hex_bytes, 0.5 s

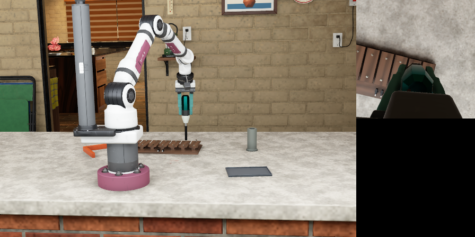R 24 334 1965, 0 96 29, 100 0 -1, 33. Camera 487, 0 18 98, 100 2 0

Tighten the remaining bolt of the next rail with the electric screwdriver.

7EC7FF82F800800800FEB
